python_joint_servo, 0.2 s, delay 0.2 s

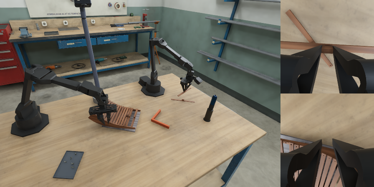R joints 53 27 75 1 71 -103, 364 -66 99, 6 9 -99, -41 -91 -11, 18. L joints -37 -9 129 1 60 -22, 277 633 80, 1 0 -100, -27 96 -1, 17. Camera 1048 -253 751, -72 43 -54, 49 87 4
right.servo_j([0.921, 0.477, 1.314, 0.010, 1.240, -1.800])
right.gripper.move(0.018)
left.servo_j([-0.652, -0.164, 2.257, 0.010, 1.040, -0.389])
left.gripper.move(0.017)

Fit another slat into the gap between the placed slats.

right.servo_j([0.809, 0.435, 1.404, 0.024, 1.275, -1.440])
left.servo_j([-0.337, -0.187, 2.257, 0.014, 1.063, -0.573])
left.gripper.move(0.012)
